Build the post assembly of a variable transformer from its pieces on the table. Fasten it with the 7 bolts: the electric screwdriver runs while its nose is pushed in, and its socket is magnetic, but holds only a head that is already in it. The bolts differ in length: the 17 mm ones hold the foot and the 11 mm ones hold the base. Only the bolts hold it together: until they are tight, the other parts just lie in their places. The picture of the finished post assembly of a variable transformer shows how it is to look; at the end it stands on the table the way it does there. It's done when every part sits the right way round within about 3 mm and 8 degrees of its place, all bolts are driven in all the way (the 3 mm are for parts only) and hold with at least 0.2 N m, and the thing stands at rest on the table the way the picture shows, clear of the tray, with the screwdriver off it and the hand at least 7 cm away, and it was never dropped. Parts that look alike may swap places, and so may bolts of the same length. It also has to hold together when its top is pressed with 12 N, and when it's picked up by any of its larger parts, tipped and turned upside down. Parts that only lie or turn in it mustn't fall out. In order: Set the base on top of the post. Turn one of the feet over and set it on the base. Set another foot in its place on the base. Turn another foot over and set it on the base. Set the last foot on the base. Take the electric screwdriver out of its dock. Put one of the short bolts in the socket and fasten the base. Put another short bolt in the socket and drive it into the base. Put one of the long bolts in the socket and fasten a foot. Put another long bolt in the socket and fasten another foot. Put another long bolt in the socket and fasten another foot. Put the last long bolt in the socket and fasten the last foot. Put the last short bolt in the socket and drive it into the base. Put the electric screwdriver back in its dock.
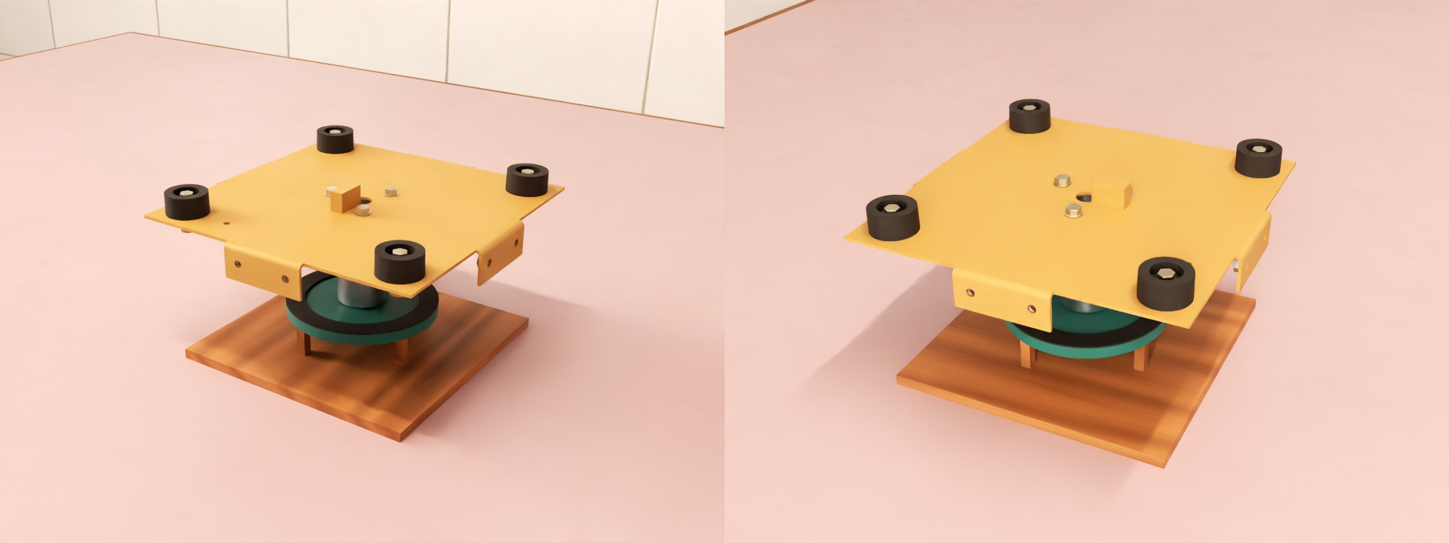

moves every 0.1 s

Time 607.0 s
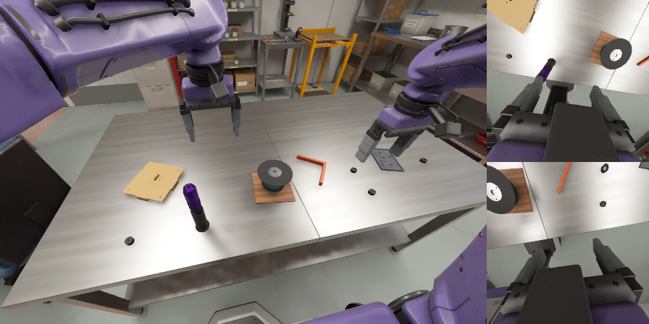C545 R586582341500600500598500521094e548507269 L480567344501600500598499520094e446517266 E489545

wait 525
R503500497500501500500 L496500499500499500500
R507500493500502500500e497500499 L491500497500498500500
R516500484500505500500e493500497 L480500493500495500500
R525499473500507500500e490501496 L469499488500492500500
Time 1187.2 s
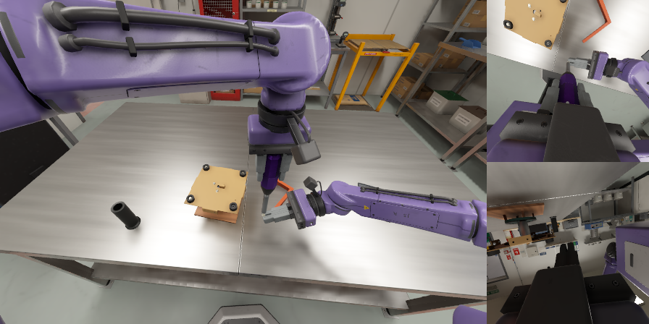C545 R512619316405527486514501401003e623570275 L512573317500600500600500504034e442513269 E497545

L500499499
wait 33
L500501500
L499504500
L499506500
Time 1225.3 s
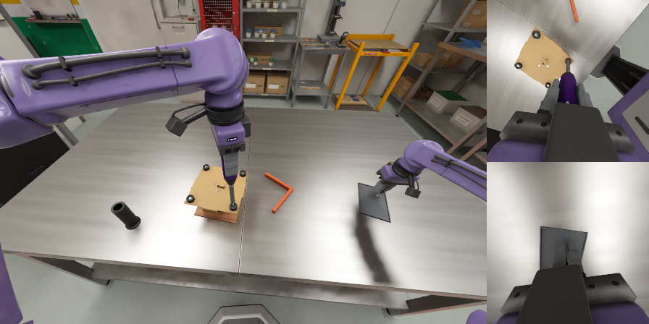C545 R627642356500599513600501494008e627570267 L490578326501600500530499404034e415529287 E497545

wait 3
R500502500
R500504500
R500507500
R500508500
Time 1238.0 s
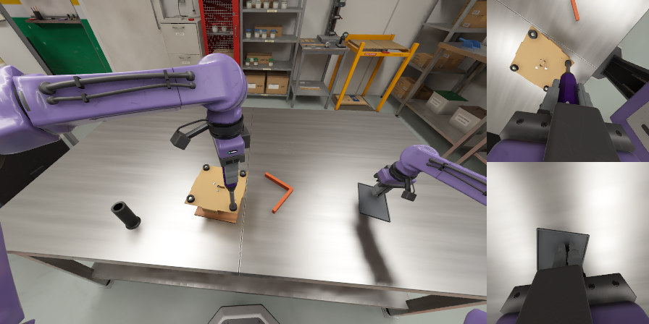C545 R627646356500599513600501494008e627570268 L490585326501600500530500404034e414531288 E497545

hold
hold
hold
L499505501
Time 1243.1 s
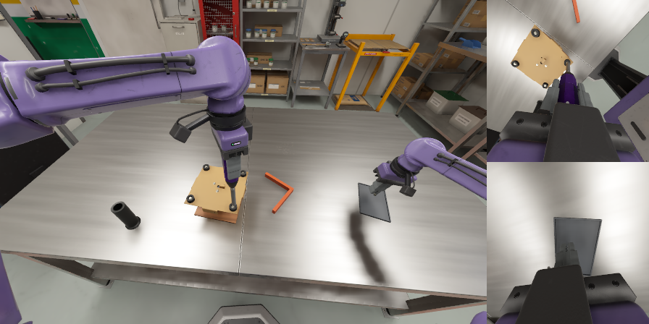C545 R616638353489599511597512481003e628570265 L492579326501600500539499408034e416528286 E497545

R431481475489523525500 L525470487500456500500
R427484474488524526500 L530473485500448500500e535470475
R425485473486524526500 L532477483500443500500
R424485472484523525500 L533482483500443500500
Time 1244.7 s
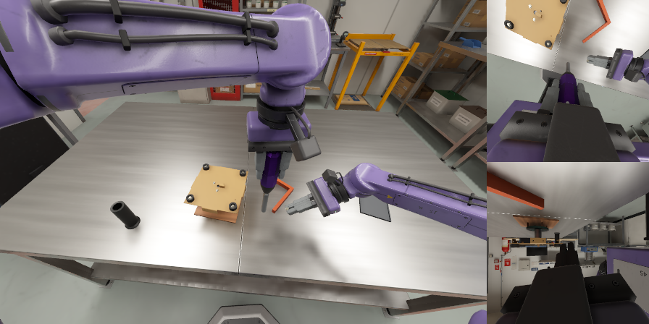C545 R527620322413548488521514403003e627569266 L512572317501600500600499504034e441512269 E497545

R442492481483507512500
R455494486487506509500
R468497490492504506500
R480499494
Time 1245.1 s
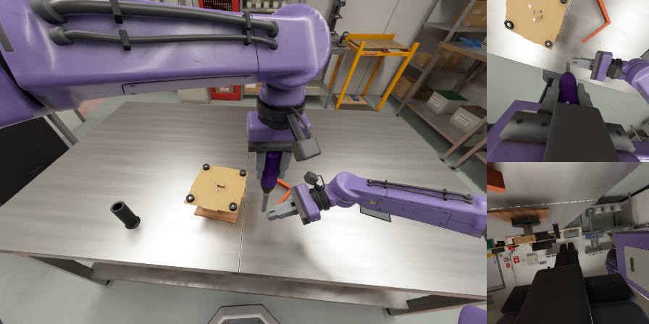C545 R514618317408538487515502401003e624567274 L512572317501600500600499504034e441512269 E497545

R489500497498501502500 L500499499
hold
hold
hold
hold
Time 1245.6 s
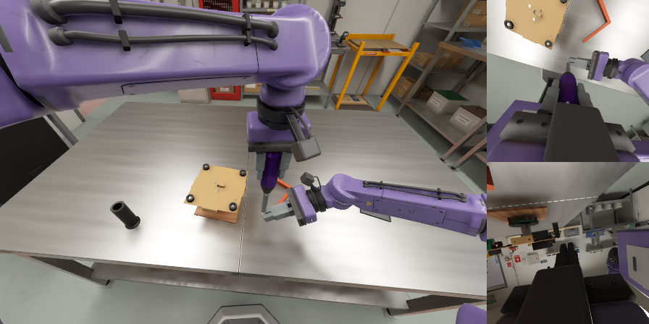C545 R512618317408537487515501401003e623567275 L512572317501600500600499504034e441512269 E497545

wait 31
L500501500
L500503501
L500506501
L500506501
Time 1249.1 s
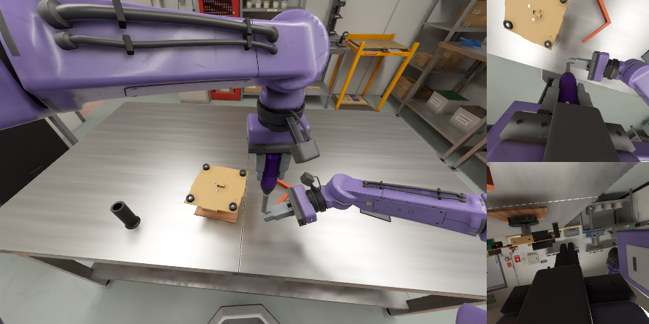C545 R512618317408537487515501401003e623567275 L512573317501600500600499504034e441513269 E497545

L500506500
L500505500
L499505499
L499504500
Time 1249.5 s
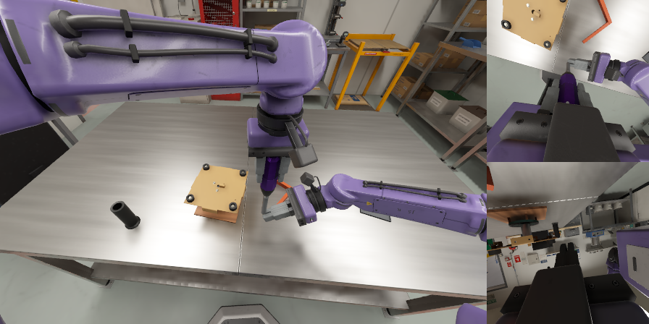C545 R512618317408537487515501401003e623567275 L512575317501600500600499503034e441513270 E497545

L499502500500505500500
L499501500500513500500
L500500499500520500500
L500500499500524500500e492504512
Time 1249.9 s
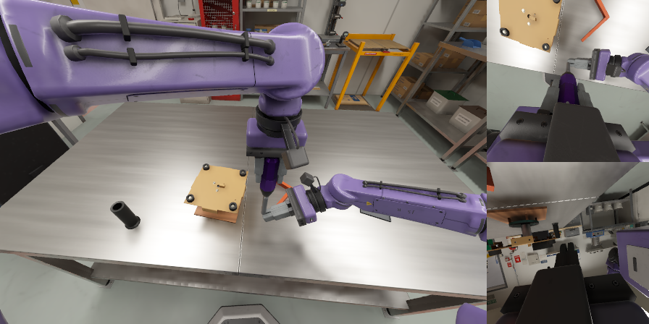C545 R512618317408537487515501401003e623567275 L512576317501600500600499490034e440513271 E497545

Re501503499 L500500499500525500500
L500500500500526500500
L500500500500526500500
L500500500500526500500
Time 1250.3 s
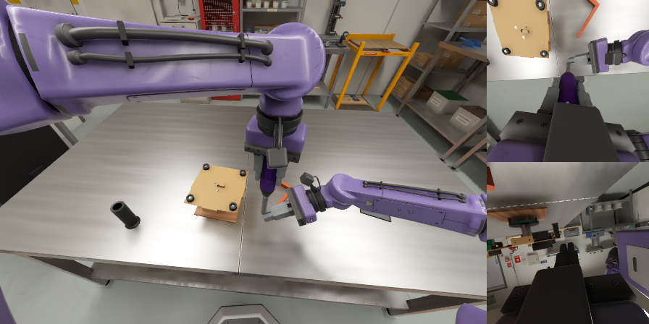C545 R512618317408537487515501401003e623567275 L512575317501600500593500464034e438515274 E497545

L500500500500526500500
R500498499500500501500 L499500500500526500500
L499500500500526500500e492507514
L499501500500526500500
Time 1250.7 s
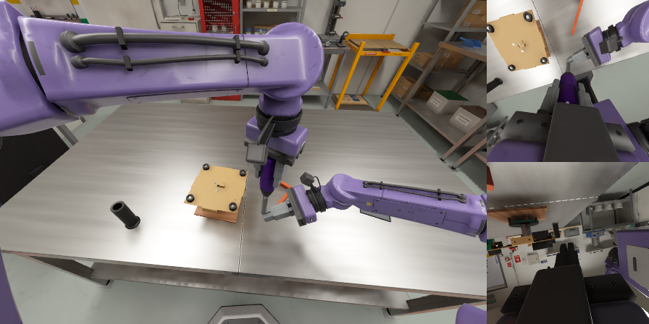C545 R512618317408537487515501401003e623567275 L512576316501600500579499439034e436517278 E497545

L500501500500526500500
L500501500500526500500
L500499500500526500500
L500499500500526500500
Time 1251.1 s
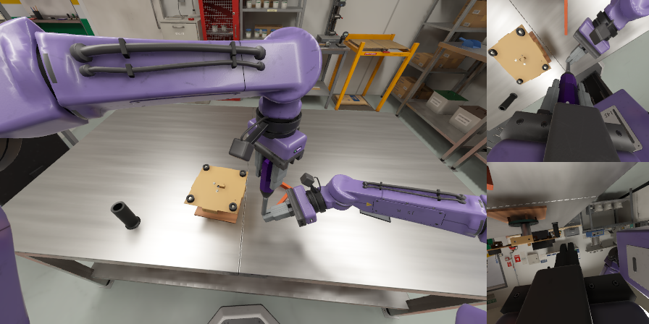C545 R512618317408536487514501401003e623568275 L512576316501600500560499420034e434520282 E497545

R500500500 L499499500500526500500
L499499500500526500500e494510512
L499500500500522500500
L500500499500516500500
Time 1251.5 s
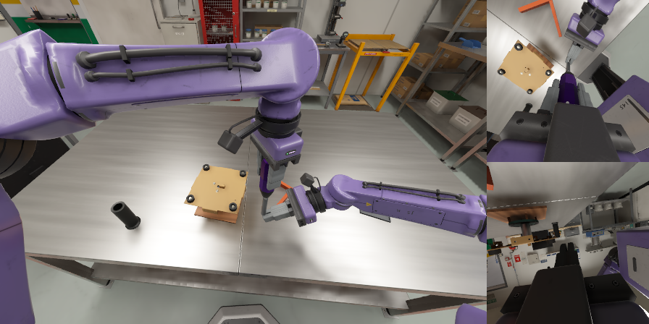C545 R512619317408536487514501401003e623568275 L512577316501600499537499407034e433523285 E497545

L500500499500510500500
L500500499500506500500
L499500499500504500500
L499500500
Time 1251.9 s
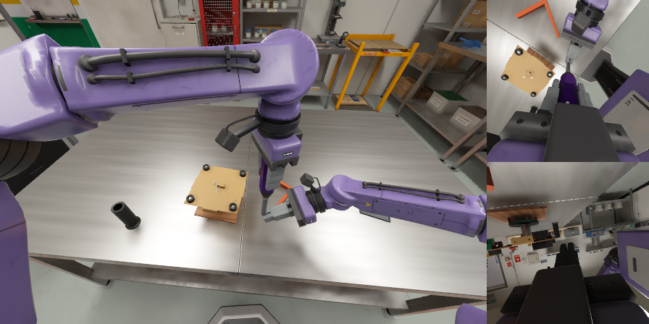C545 R512619317408536487514501401003e623568275 L512577316501600500530499405034e432524286 E497545

hold
hold
hold
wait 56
R500499499500500500514
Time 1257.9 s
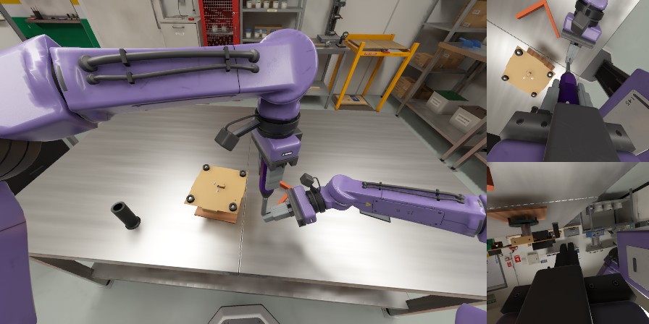C545 R512619317408537487515501401003e623568275 L512577316501600500529499404034e432524286 E497545

R500500499500500500511
R501500499
R505501500 L496495499
R511501500 L491490500
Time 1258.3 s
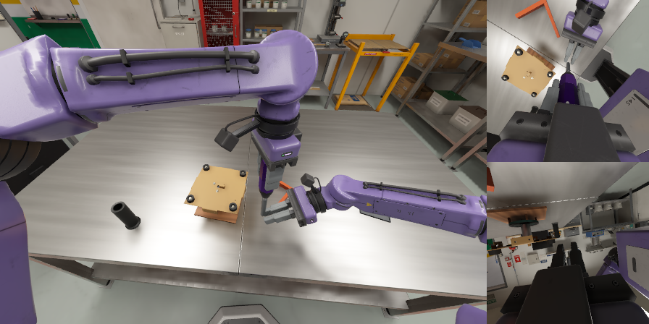C545 R512619317408537487515501401014e623568275 L511577316501600500529499404034e432524286 E497545

R516499501 L480485507
R520497502501500499500 L469481517
R526492505506497496500 L461483531
R532486509513494491526 L456488542e477510506
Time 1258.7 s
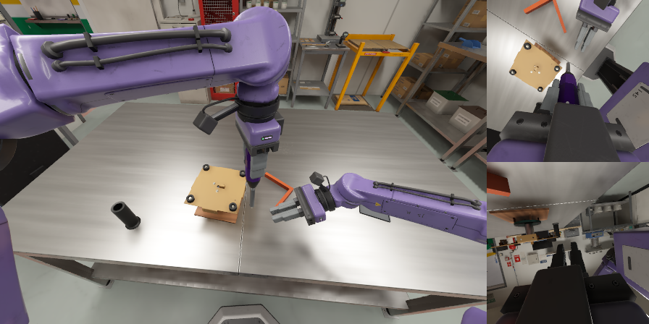C545 R519618318409539487516504401014e626569271 L502572322501600500529499404034e427524285 E497545

R538484513523488484500 L455497550
R543484517532483477500e505494485 L455504554
R544487519538477472500 L458510554e486520515
R544489520539472469500 L462514551
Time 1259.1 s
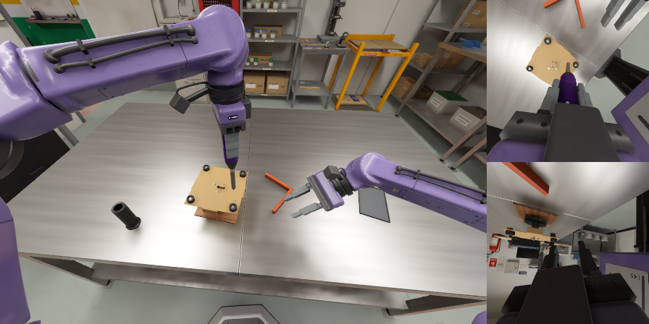C545 R531613322422562488536529412040e628568265 L489574338501600499529499404034e421529289 E497545

R542490521538468468500 L468519544
R541490521535465467500 L476522535
R539490521531462467500 L484521523
R538490520528460466500 L492517512
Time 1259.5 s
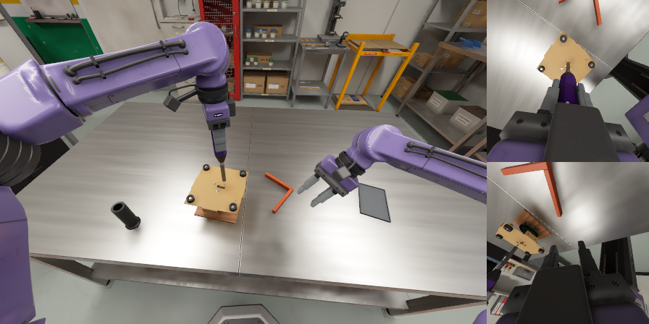C545 R544610328451587493575538445040e625561267 L482580348501600499529499404034e419534292 E497545

R536491518523459466500 L497510505
R534491517519460467500
R530492514513464471500
R525493512509469475500
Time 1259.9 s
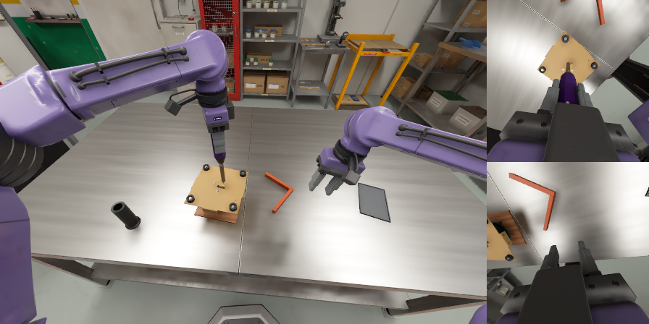C545 R554608333484599498598516487040e620552272 L481582349501600500529499404034e418536293 E497545

R518495509505477481500
R512496507503484487500
R507497504502490492500
hold
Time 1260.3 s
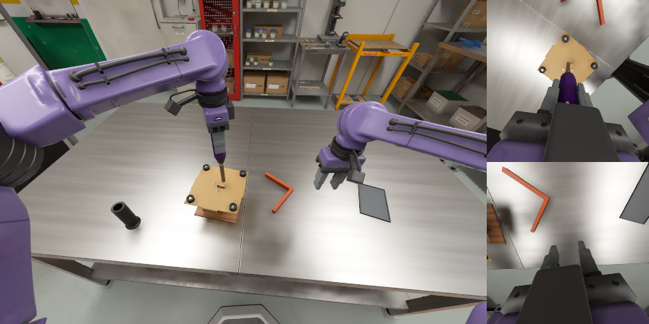C545 R558607335498600500600502505040e617548275 L481582349501600500529499404034e418536293 E497545

hold
hold
hold
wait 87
L499501499
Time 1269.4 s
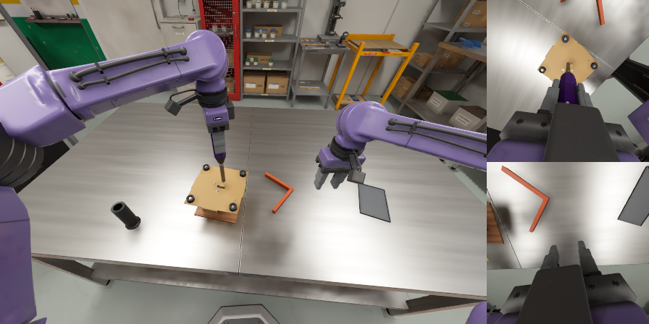C545 R558607335499600501600501506040e617548275 L481582349501600500529499404034e418536293 E497545

L500503499
L500504499
L500504499
L500503499
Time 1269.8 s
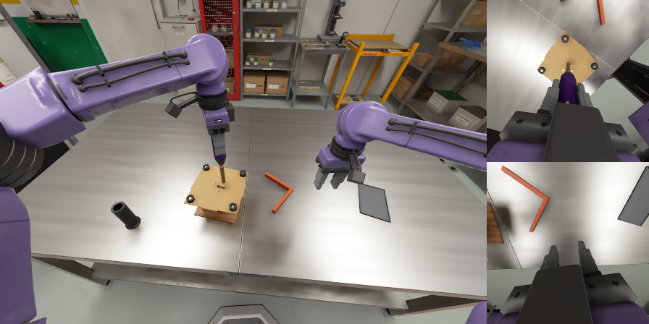C545 R558607335499600501600501506040e617548275 L481583349501600500529499404034e418536293 E497545

L500503499
L500503499
L500503499
L500503500
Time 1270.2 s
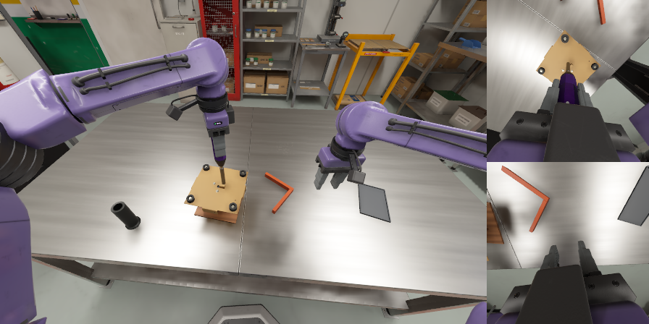C545 R558607335499600501600501506040e617548275 L481585349501600500529499404034e417536294 E497545

L500502500
L500502500e498504503
L500502500
L500503500
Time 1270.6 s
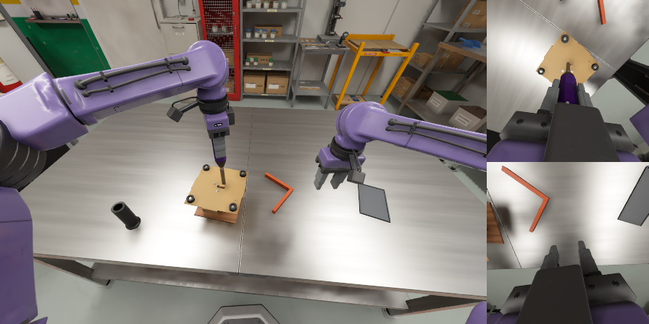C545 R558607335499600501600501506040e617548275 L481586349501600500529499404034e417537294 E497545

L499504500
L500499500
L500498500
hold
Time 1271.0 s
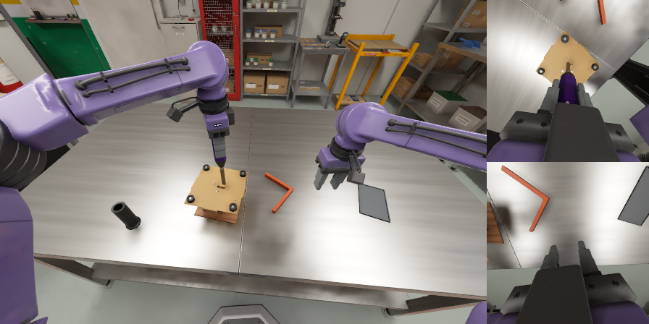C545 R558607335499600501600501506040e617548275 L481586349501600499529499404034e417538294 E497545

hold
hold
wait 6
L500501499
L500503499
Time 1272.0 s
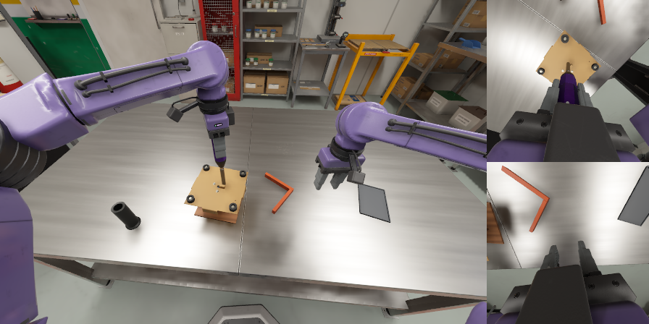C545 R558607335499600501600501506040e617548275 L481586349501600500529499404034e417538294 E497545

L500504499
L500506500
L500506500
L500506500
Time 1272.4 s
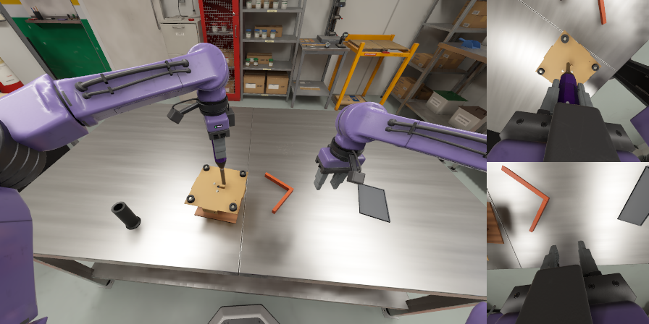C545 R558607335499600501600501506040e617548276 L481587349501600500529500404034e417538295 E497545

hold
hold
L499505500
hold
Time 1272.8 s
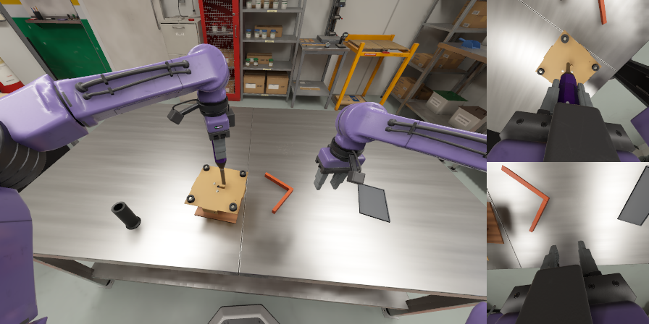C545 R558607335499600501600501506040e617548276 L481587349501600500529500404034e416538295 E497545

hold
hold
hold
hold
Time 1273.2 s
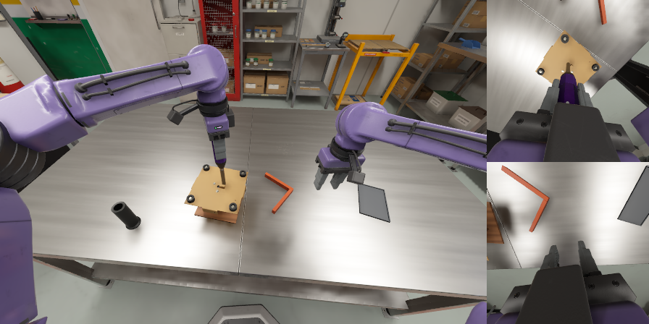C545 R558607335499600501600501506040e617548276 L481587349501600500529500404034e416538295 E497545

L500505500
hold
hold
L500505500
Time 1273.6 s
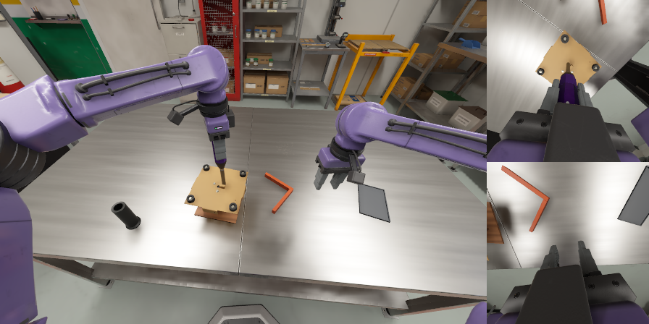C545 R558607335499600501600501506040e617548276 L481587349501600500529500404034e416538295 E497545

hold
hold
L499505501
hold
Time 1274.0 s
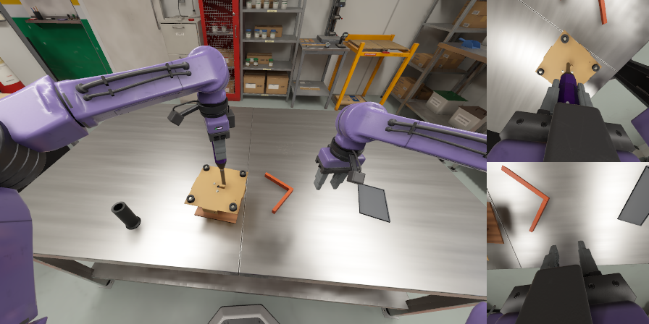C545 R558607335499600501600501506040e617548276 L481588349501600500529500404034e416538295 E497545

hold
hold
L499505500
hold
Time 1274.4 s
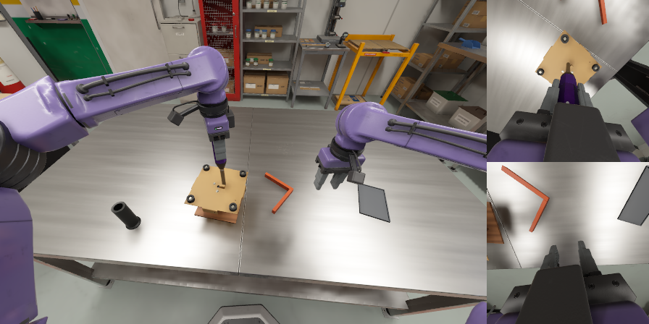C545 R558607335499600501600501506040e617548276 L481588349501600500529500404034e416538295 E497545

hold
hold
hold
hold
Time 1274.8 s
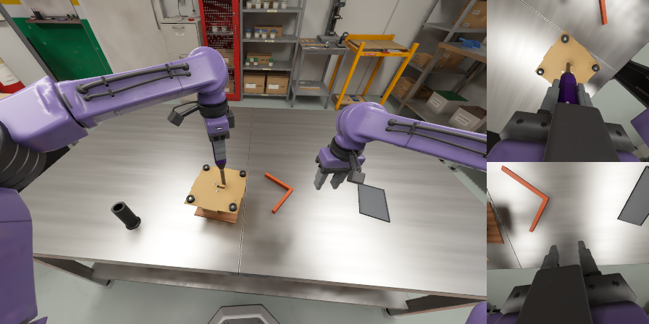C545 R558607335499600501600501506040e617548276 L481588349501600500530500405034e416538295 E497545

hold
hold
hold
hold
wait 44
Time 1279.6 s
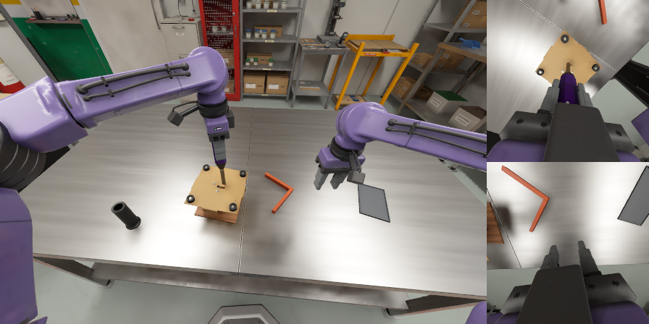C545 R558607335499600501600501506040e617548276 L481588349501600500529500404034e416538295 E497545

hold
hold
hold
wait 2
L499502500
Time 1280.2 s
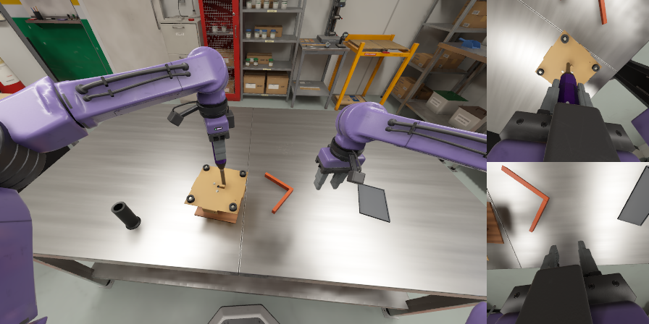C545 R558607335499600501600501506040e617548276 L481588349501600500529500404034e416538295 E497545

L499497500
L499491500
L498485500
L490479497500496501500
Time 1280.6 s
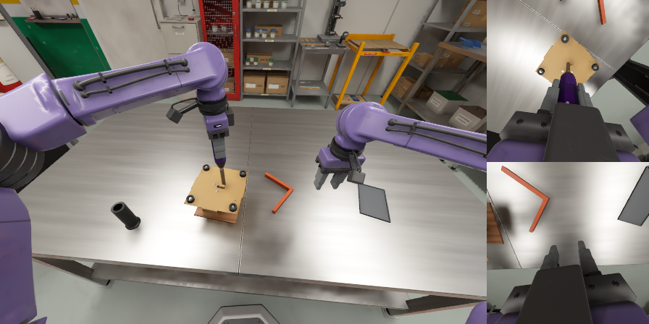C545 R558607335499600500600501506040e617548275 L481585349501600499529499404034e416537294 E497545

L477472492500490501500
L462473487500482500500e474486478
L447476482500476500500
L438481480500471500500
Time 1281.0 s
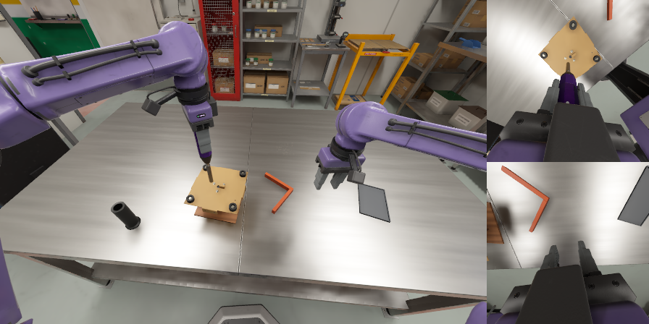C545 R558607335499600501600501506040e617548275 L469578346501600500546500411034e410533288 E497545

L433484478500469500500e454492462
L432486477499468500500
L432488478499468500500
L431491478499467500500
